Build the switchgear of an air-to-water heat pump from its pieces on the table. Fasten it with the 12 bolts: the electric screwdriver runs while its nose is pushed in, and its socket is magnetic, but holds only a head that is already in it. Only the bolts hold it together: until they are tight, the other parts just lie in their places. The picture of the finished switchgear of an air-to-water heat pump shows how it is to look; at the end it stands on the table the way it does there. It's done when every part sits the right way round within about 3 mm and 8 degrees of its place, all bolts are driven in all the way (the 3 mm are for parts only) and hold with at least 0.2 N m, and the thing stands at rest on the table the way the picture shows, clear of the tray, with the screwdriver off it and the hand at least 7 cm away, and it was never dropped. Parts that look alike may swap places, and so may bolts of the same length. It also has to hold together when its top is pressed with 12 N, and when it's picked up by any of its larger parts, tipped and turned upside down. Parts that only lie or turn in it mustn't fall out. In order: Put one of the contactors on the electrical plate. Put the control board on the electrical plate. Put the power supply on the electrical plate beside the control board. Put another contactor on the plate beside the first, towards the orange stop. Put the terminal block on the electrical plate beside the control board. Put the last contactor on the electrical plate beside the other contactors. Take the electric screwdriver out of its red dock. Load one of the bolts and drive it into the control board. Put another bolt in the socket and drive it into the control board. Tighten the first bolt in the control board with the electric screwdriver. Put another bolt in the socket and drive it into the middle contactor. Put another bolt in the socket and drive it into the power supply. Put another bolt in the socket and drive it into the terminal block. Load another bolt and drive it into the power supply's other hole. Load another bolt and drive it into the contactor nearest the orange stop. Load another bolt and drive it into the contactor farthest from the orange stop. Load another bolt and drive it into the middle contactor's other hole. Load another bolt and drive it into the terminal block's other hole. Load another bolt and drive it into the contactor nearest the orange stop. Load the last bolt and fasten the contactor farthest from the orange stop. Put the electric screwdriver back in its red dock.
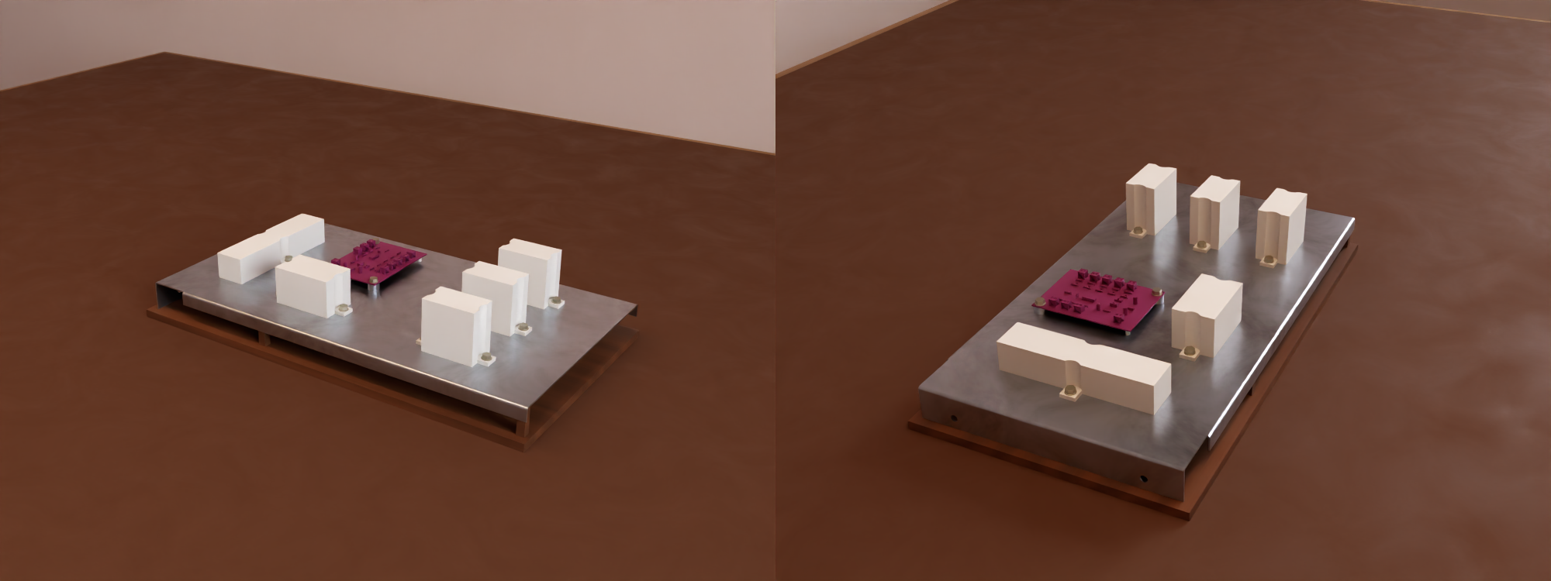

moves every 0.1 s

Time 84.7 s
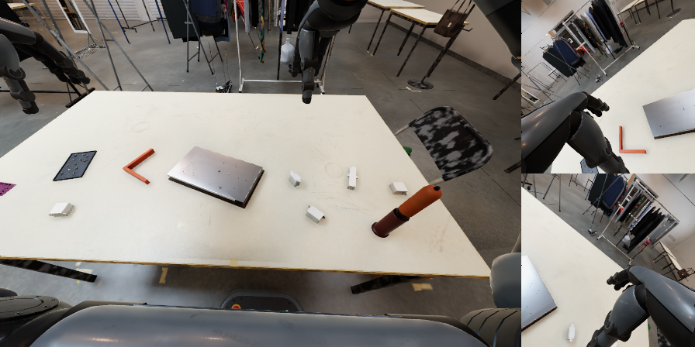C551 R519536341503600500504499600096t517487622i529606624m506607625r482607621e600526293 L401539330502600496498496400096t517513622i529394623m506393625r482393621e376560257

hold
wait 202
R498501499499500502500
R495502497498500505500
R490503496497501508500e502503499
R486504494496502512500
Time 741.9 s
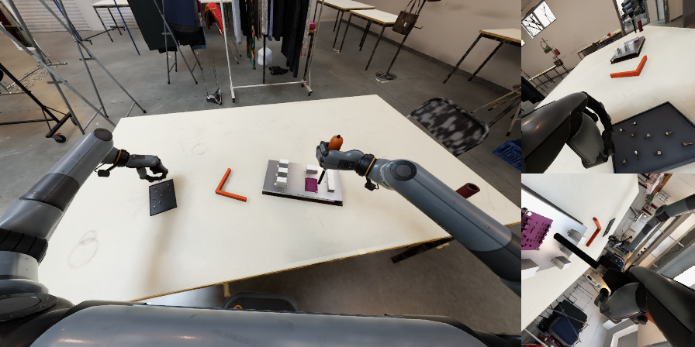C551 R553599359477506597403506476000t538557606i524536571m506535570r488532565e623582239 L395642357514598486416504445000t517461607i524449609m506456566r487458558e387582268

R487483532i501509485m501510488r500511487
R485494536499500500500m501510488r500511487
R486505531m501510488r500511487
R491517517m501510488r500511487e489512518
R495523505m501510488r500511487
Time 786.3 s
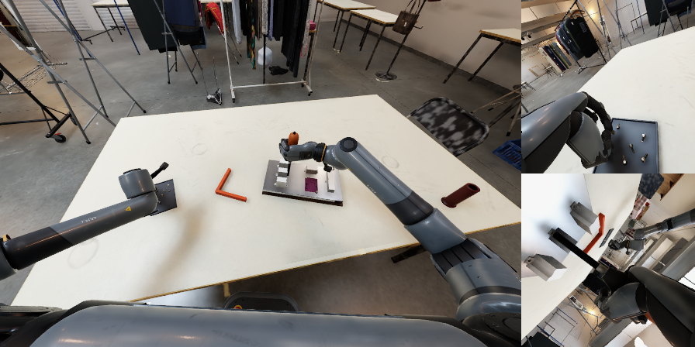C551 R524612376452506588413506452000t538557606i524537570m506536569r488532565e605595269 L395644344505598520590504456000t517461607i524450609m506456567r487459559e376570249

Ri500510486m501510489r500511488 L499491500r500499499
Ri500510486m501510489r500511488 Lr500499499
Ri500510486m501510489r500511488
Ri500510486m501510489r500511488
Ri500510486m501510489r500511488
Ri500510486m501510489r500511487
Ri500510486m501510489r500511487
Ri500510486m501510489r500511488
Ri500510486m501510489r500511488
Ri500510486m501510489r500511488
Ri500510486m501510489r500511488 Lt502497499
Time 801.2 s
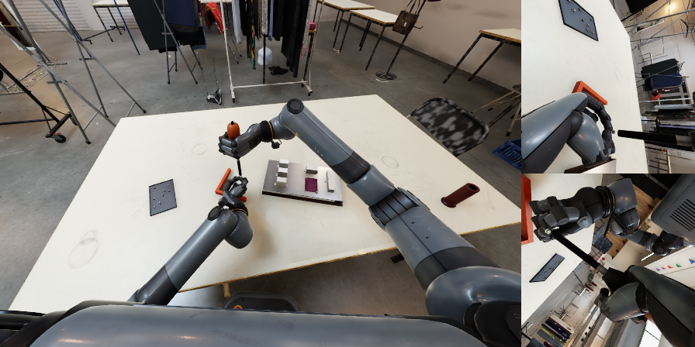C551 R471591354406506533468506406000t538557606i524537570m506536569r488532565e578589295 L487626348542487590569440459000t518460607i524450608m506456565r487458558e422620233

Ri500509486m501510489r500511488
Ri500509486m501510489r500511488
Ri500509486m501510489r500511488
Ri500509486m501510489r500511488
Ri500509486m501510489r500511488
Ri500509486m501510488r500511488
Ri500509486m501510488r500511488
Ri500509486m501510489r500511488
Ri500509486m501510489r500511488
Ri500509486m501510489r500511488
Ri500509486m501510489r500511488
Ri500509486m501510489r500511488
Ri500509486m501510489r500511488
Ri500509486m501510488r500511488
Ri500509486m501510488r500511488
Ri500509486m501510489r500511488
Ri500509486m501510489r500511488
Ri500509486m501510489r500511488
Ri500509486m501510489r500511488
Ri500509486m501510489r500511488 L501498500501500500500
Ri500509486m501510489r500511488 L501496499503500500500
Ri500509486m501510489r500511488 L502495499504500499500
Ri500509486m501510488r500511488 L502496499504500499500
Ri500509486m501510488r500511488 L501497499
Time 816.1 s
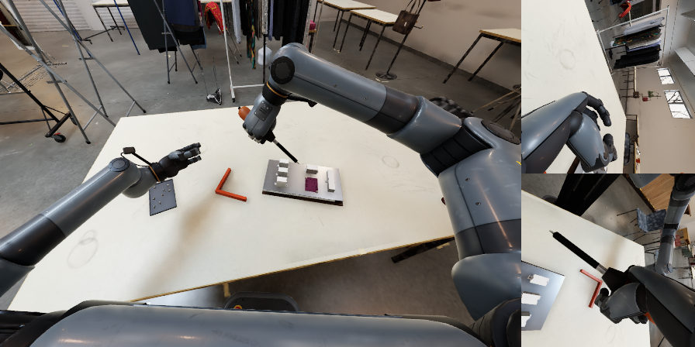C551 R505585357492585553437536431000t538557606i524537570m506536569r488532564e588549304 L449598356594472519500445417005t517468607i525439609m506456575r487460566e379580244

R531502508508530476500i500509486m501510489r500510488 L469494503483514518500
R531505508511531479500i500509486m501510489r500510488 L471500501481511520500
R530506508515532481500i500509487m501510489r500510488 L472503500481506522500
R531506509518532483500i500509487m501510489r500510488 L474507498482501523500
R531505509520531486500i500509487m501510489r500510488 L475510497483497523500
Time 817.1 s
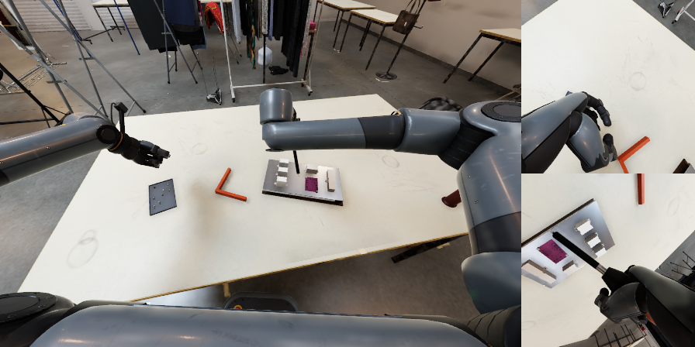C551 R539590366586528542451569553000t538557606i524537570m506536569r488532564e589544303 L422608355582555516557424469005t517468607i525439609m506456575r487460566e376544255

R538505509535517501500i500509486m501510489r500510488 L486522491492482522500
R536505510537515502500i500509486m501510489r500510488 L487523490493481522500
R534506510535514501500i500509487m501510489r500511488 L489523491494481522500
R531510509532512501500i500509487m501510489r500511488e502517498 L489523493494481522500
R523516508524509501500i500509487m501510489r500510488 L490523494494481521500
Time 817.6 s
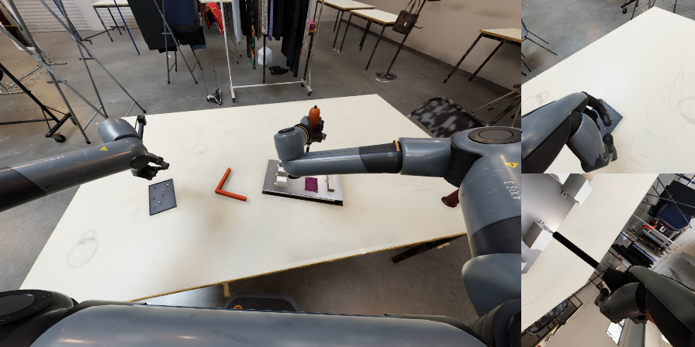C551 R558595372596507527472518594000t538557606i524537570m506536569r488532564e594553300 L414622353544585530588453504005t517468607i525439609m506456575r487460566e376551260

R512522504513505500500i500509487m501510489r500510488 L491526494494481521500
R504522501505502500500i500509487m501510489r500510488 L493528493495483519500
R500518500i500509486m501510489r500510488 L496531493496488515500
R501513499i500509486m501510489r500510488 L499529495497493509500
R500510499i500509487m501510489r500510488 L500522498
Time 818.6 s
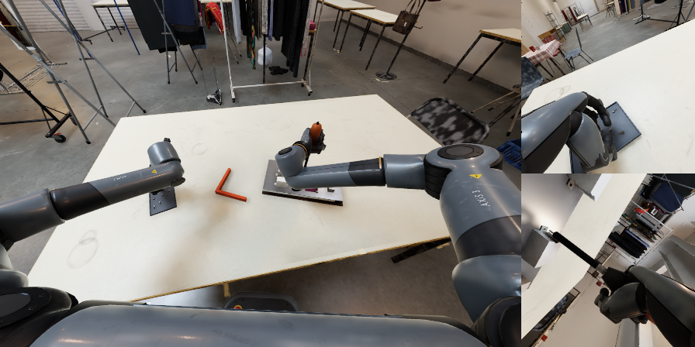C551 R561608374597505523477506597000t538557606i524537570m506536569r488532564e592561301 L409642351508595529593482531005t517468607i525439609m506456575r487460566e383568271

Ri500509487m501510489r500510488
Ri500509487m501510489r500511488
Ri500509487m501510489r500511488
Ri500509487m501510489r500510488
Ri500509487m501510489r500510488
Ri500509486m501510489r500510488
Ri500509486m501510489r500511488
Ri500509487m501510489r500511488
Ri500509487m501510489r500510488
Ri500509487m501510489r500510488
R500499499i500509487m501510489r500510488
Ri500509487m501510489r500511488
Ri500509487m501510489r500511488
Ri500509487m501510489r500510488
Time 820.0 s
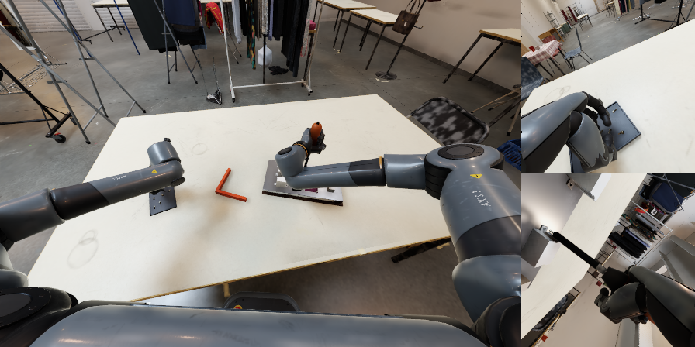C551 R561608374597505523477506597000t538557606i524537570m506536569r488532564e592561300 L409642351508595529593482531005t517468607i525439609m506456575r487460566e383568271

Ri500509487m501510489r500510488
Ri500509487m501510489r500510488
Ri500509487m501510489r500511488
Ri500509487m501510489r500511488
Ri500509487m501510489r500510488
Ri500509487m501510489r500510488
Ri500509487m501510489r500510488
Ri500509487m501510489r500511488
Ri500509487m501510489r500511488
Ri500509487m501510489r500510488
Ri500509487m501510489r500510488
Ri500509486m501510489r500510488
Ri500509486m501510489r500511488
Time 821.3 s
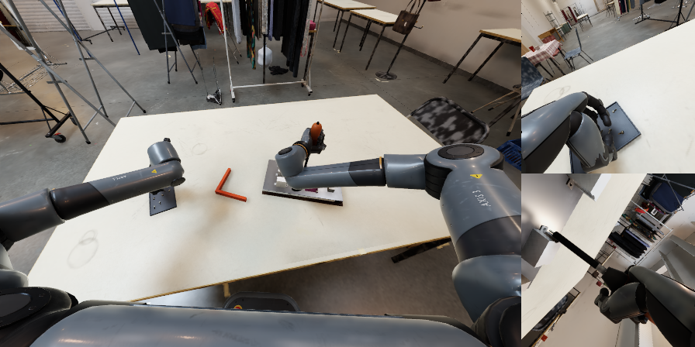C551 R561608374597505523477506597000t538557606i524537570m506536569r488532564e592561300 L409642351508595529593482531005t517468607i525439609m506456575r487460566e383568271

Ri500509487m501510489r500511488
Ri500509487m501510489r500510488
Ri500509487m501510489r500510488
Ri500509487m501510489r500510488
Ri500509487m501510489r500511488
Ri500509487m501510489r500511488
Ri500509487m501510489r500510488
Ri500509487m501510489r500510488
Ri500509487m501510489r500511488
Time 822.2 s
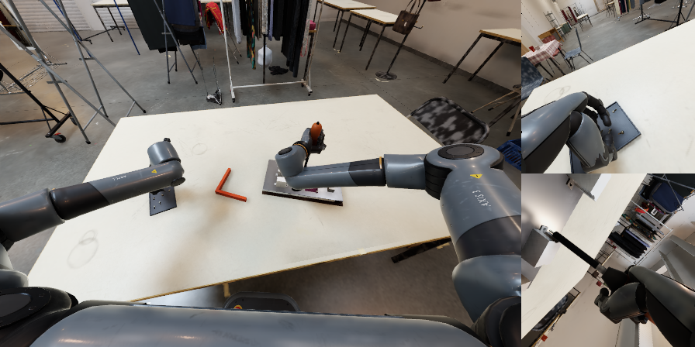C551 R561608374597505523477506597000t538557606i524537570m506536569r488532564e592561300 L409642351508595529593482531005t517468607i525439609m506456575r487460566e383568271

Ri500509487m501510489r500511488
Ri500509487m501510489r500510488
R501500499i500509487m501510489r500510488 L499503501500499500500
R501501498i500509487m501510489r500511488 L498509504500498500500
R502502497i500509487m501510489r500511488 L497513506
R502501497i500509487m501510489r500510488 L497514506500498500500
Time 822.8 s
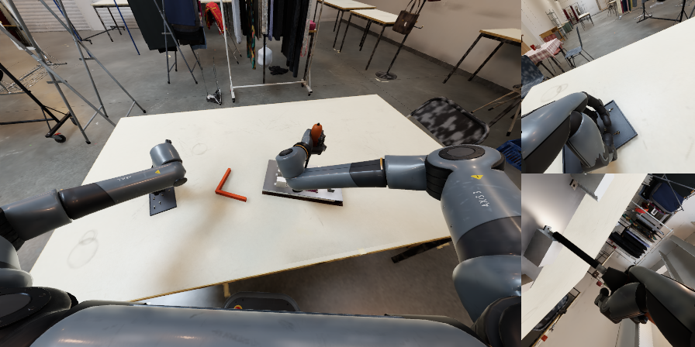C551 R562609373597505523477506597000t538557606i524537570m506536569r488532564e592561300 L408646353508595529593482533005t517468607i525439609m506456575r487460566e384570272

R501501498i500509487m501510489r500510488 L497513504
R500502499i500509487m501510489r500511488 L499510502
R500503500500500501500i500509487m501510489r500511488 L500507500
R500502501i500509487m501510489r500510488 L501505500
Ri500509487m501510489r500510488
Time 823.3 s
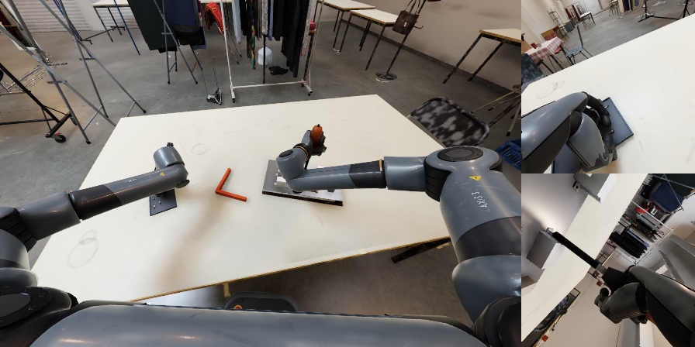C551 R562610374597506523477506597000t538557606i524537570m506536569r488532564e592562300 L407650354507595529592482534004t517468607i525440609m506456575r487460566e386573274

R501501501i500509487m501510489r500510488
Ri500509487m501510489r500511488
R502502502i500509487m501510489r500510488 Lt500499500
Ri500509487m501510489r500510488 Lt500495500i500504500
R501502502i500509487m501510489r500510488 L501502500t500495500
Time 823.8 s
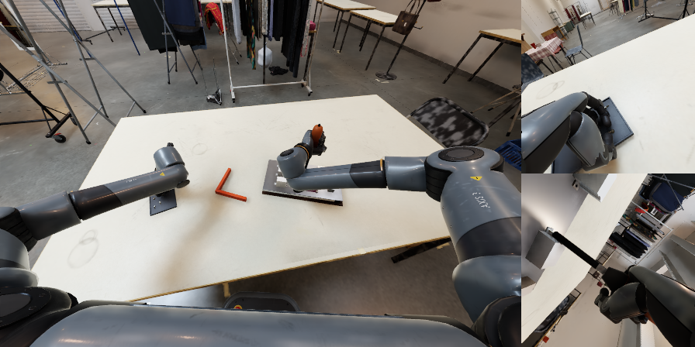C551 R562610374597507523476506597000t538557606i524537570m506536569r488532564e593562300 L407650354507595529592482534000t517466607i525442608m506456575r487460566e386573274

Ri500509487m501510489r500510488 Lt500496500i500504500
R500501501i500509487m501510489r500510488 Lt500497500i500504501
R499501500i500509487m501510489r500510488 Lt500497500i500504501
R498503499i500509487m501510489r500510488 Lt500497500i500504501
Ri500509487m501510489r500510488 L500500500t500496500
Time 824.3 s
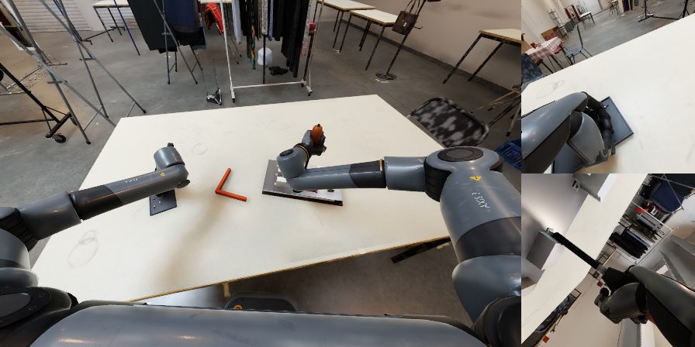C551 R562611374597507523476506597000t538557606i524537570m506536569r488532564e592562300 L407650354507595529592482534000t517461608i524448609m506456575r487460566e386574274

R499503499i500509487m501510489r500511488 L500498500t500501500i500499500
Ri500509487m501510489r500511488 L499494500t501499498i500502498m500500499r500500499
Ri500509487m501510489r500511488 L499490500t501496498i500505498m500500497r500500497
Ri500509487m501510489r500510488 L500487500
Ri500509487m501510489r500510488 L500485501i500504498m500500497r500500497
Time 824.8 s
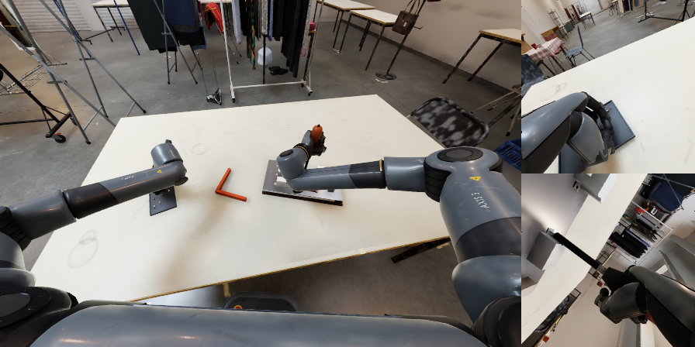C551 R562611374597506523477506597000t538557606i524537570m506536569r488532564e592563300 L407645354507595529592482534000t517460607i524449609m506456572r487460564e385572273

Ri500509487m501510489r500511488 L500485501m500500497r500500497
Ri500509487m501510489r500511488 L500488501m500500497r500500497
Ri500509487m501510489r500511488 L500492501m500500497r500500497
Ri500509487m501510489r500511488 Lm500500497r500499498
Ri500509487m501510489r500511488 Lm500500497r500499498
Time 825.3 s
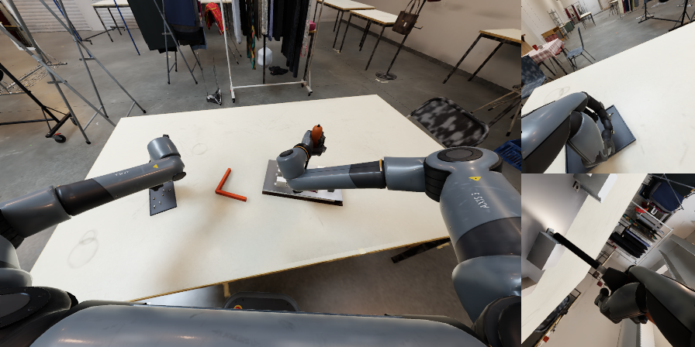C551 R562611374597506523477506597000t538557606i524537570m506536569r488532564e592563300 L407641354507595529592482534000t517460607i524449609m506456567r487459559e384570273

Ri500509486m501510489r500511488 Lm500500497
Ri500509486m501510489r500511488 Lr500499499
Ri500509487m501510489r500511488
Ri500509487m501510489r500511488
Ri500509487m501510489r500511488
Ri500509487m501510489r500511488
Ri500509487m501510489r500511488
Ri500509487m501510489r500511488 Lt501497499
Ri500509487m501510489r500511488 Li500504497
Ri500509487m501510489r500511488
Ri500509487m501510489r500511488 L500500500
Ri500509487m501510489r500511488
Ri500509487m501510489r500511488
Ri500509487m501510489r500511488
Ri500509487m501510489r500511488
Ri500509487m501510489r500511488
Ri500509486m501510489r500511488
Ri500509486m501510489r500511488
Ri500509487m501510489r500511488
Ri500509487m501510489r500511488
Ri500509487m501510489r500511488
Ri500509487m501510489r500511488
Ri500509487m501510489r500511488
Ri500509487m501510489r500511488
Ri500509487m501510489r500511488
Ri500509487m501510489r500511488
Ri500509487m501510489r500511488
Ri500509487m501510489r500511488 Lt501498499
Ri500509487m501510489r500511488
Ri500509487m501510489r500511488
Ri500509487m501510489r500511488
Ri500509487m501510489r500511488
Ri500509487m501510489r500511488
Ri500509487m501510489r500511488
Ri500509487m501510489r500511488
Ri500509486m501510489r500511488
Ri500509486m501510489r500511488
Ri500509487m501510489r500511488
Ri500509487m501510489r500511488
Ri500509487m501510489r500511488
Ri500509487m501510489r500511488
Ri500509487m501510489r500511488
Ri500509487m501510489r500511488
R499502500i500509487m501510489r500511488 L500499500
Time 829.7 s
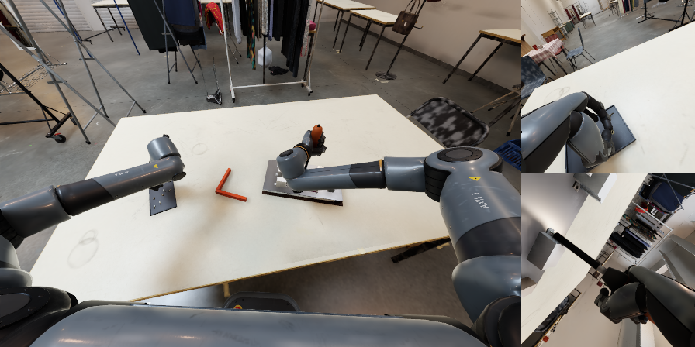C551 R562611374597506523477506597000t538557606i524537570m506536569r488532564e592563300 L407641354507595529592482534000t517460607i524449609m506456565r487458558e384570273

R499500499i500509487m501510489r500511488 L500495500
R499498498i500509487m501510489r500511488 L501489501
R499497497i500509486m501510489r500511488e499496501 L500481501e497488500
R499496498i500509487m501510489r500511488 L501474500501501498500
R500497498i500509487m501510489r500511488 L505471499502507491500
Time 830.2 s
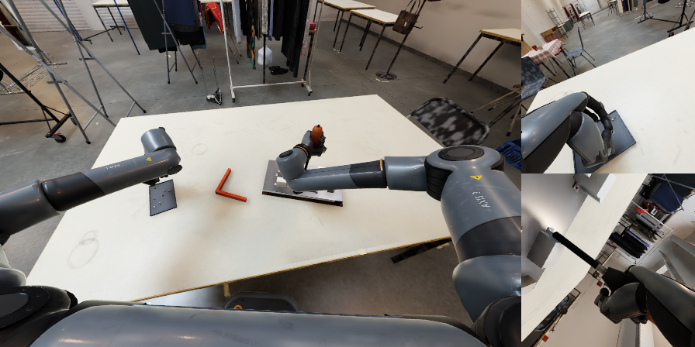C551 R561610373597506523477506597000t538557606i524537570m506536569r488532564e592562300 L408632354511595530592479532000t517460607i524449609m506456565r487458558e383565272

R500500499i500509487m501510489r500511488 L509473497503513483500
Ri500509487m501510489r500511488 L512479498503516479500
R500500500i500509487m501510489r500511488 L515486499504517477500
R501500501i500509487m501510489r500511488 L516490500504518476500i500504497
R502500501i500509487m501510489r500511488 L515490500504519475500
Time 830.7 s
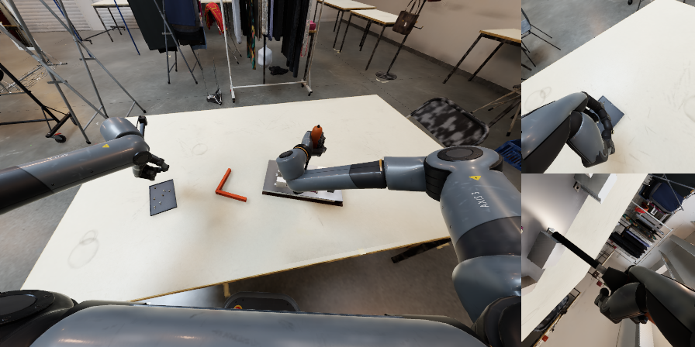C551 R562611373597506523477506597000t538557606i524537570m506536569r488533564e592562300 L416621352555580526582443503000t517460607i524449609m506456565r487458558e377553260

R502500502i500509487m501510489r500511488 L515490500505518475500
R502501502i500509487m501510489r500511488 L516490500505518475500
R501500502i500509487m501510489r500511488 L517492500506517475500
Ri500509487m501510489r500511488 L518493499508516475500
Ri500509487m501510489r500511488 L520493498510514475500e499503495
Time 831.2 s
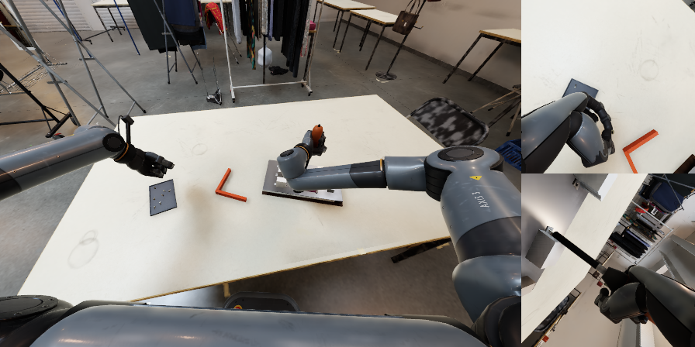C551 R562611374597506523477506597000t538557606i524537570m506536569r488533564e592562300 L426614350589544510545415473000t517460607i524449609m506456565r487458558e375549254

R500500500i500509487m501510489r500511488 L522493498512512475500i500504497
R500500499i500509487m501510489r500511488 L524494498514509475500
R499501497i500509487m501510489r500511488 L526497498516505475500
R499501497i500509487m501510489r500511488 L527498499518501475500t501498500
Ri500509487m501510489r500511488 L528501499519496476500
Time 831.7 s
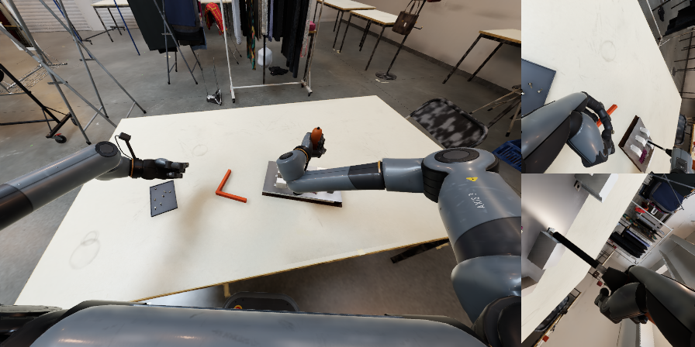C551 R562613373597506523477506597000t538557606i524537570m506536569r488532564e592563300 L439612349600498506501417444000t517460607i524449609m506456565r487458558e375562250

R500499498i500509487m501510489r500511488 L529502499519491479500e506547481
R501499498500500500500i500509487m501510489r500511488 L529503498519487481500
R501499499i500509487m501510489r500511488 L532505496518483483500
R500499501i500509487m501510489r500511488 L536508494516479487500
Ri500509487m501510489r500511488 L539512494511475492500
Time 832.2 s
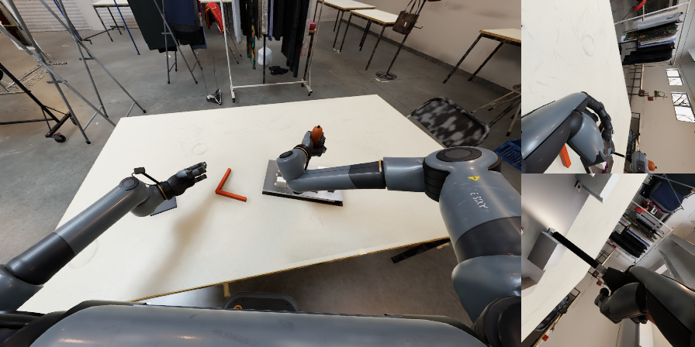C551 R562611373597505523477505597000t538557606i524537570m506536569r488532564e592562300 L457613348589464528501440420000t517460607i524449609m506456565r487458558e383588237

Ri500509487m501510489r500511488 L540513494506472497500
Ri500509487m501510489r500511488 L538513494500471501500e507511510
Ri500509487m501510489r500511488 L535514493496470505500
Ri500509487m501510489r500511488 L532515493492471508500
Ri500509487m501510489r500511488 L532514493491473508500
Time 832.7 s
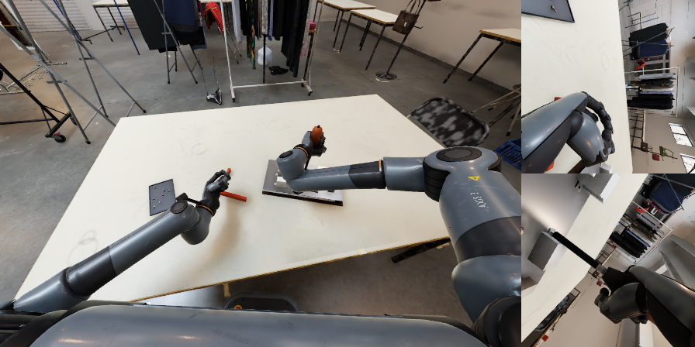C551 R562611373597505523477506597000t538557606i524537570m506536569r488532564e592562300 L476620348565472571546440435000t517460607i524450608m506456565r487458558e391598241

Ri500509487m501510489r500511488 L530513494491476508500
Ri500509487m501510490r500511488 L526511496492479507500
Ri500509487m501510490r500511488 L520508498494484505500
Ri500509487m501510489r500511488 L514504499497489503500
Ri500509487m501510489r500511488
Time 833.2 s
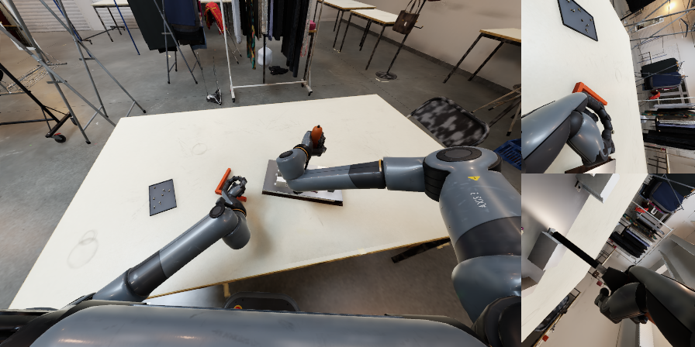C551 R562611373597506523477506597000t538557606i524537570m506536569r488533564e592562300 L486625348542487590569440459000t517460607i524450608m506456565r487458558e411615245

Ri500509487m501510489r500511488 L502500499499499500500
Ri500509487m501510489r500511488
Ri500509486m501510489r500511488 L500499500
Ri500509486m501510489r500511488
R500500500i500509487m501510489r500511488
R500501500i500509487m501510489r500511488
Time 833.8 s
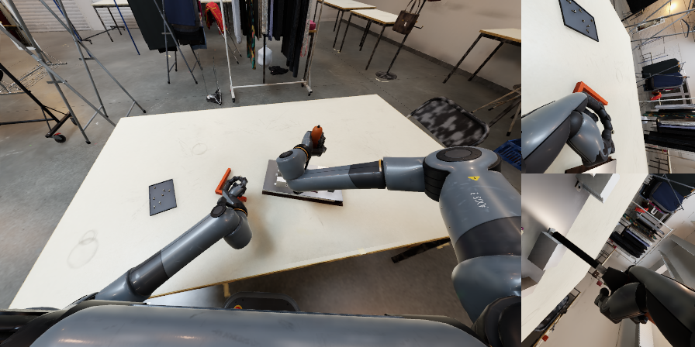C551 R562611374597505523477506597000t538557606i524537570m506536569r488533564e592562300 L486625348542487590568439459000t517460607i524450608m506456565r487458558e412615245

R501502500i500509487m501510489r500511488
R502503500i500509487m501510489r500511488
R502504500i500509487m501510489r500511488
R502505500i500509487m501510489r500511488
R501505500i500509487m501510489r500511488
